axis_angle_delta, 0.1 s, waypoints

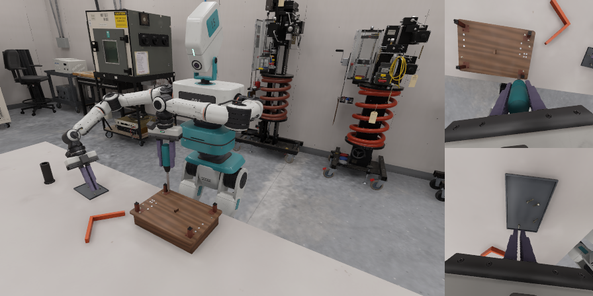R 501 -338 39, 7 50 -86, -99 14 0, 7. L 376 7 210, 0 0 -100, 26 -97 0, 37. Base. Camera 1070 628 687, -81 -42 -40, -48 88 4

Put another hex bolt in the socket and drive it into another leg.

right position: 0.0 0.1 0.0; rotation: -0.15 -0.71 0.69 0.3; gripper: 0.8
left position: 0.0 0.0 0.2; gripper: 0.0
base: 0.0 0.0 0.0
